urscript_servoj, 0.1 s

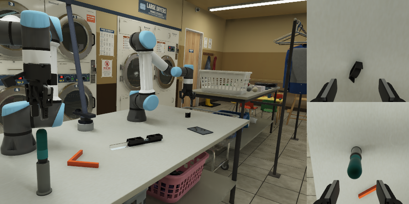R joints -31 -9 109 100 90 60, 491 -520 1032, 0 0 -100, -100 1 0, 56. L joints -74 -6 128 123 90 25, 297 759 896, 0 1 -100, -99 -15 0, 62. Camera 1199 -854 1196, -60 78 -17, 79 62 4
servoj([-0.5325, -0.1504, 1.9027, 1.7508, 1.5727, 1.0468]) # right
rq_move(89) # right
servoj([-1.2860, -0.1001, 2.2363, 2.1390, 1.5722, 0.4329]) # left
rq_move(70) # left

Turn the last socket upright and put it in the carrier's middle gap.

servoj([-1.2818, -0.0955, 2.2298, 2.1288, 1.5749, 0.4284]) # left
